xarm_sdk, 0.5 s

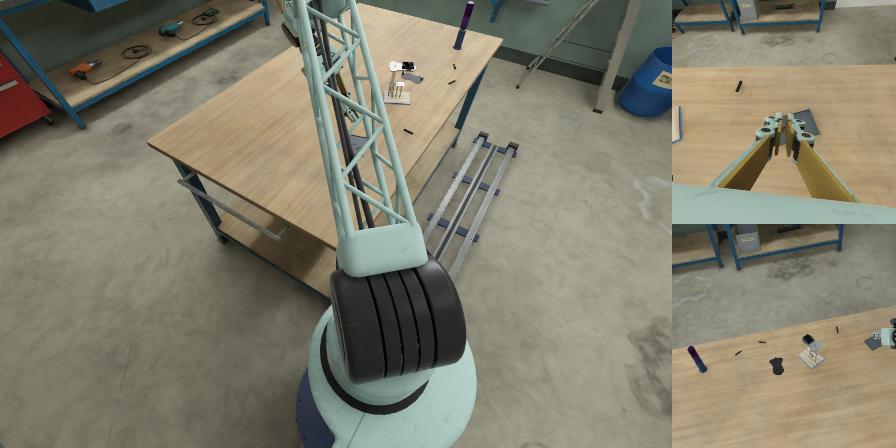R 506 -742 116, -63 -6 -78, 8 99 -14, 6. Base. Camera 19 149 825, 31 -49 -81, -84 -54 0
arm.set_servo_cartesian([505.9, -741.6, 115.7, -169.7, -38.0, 169.1])
arm.set_gripper_position(29)
base.move(0.0, 0.0, 0.0)

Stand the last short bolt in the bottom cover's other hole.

arm.set_servo_cartesian([529.4, -744.7, 161.4, -164.6, -58.2, 182.4])
arm.set_gripper_position(24)
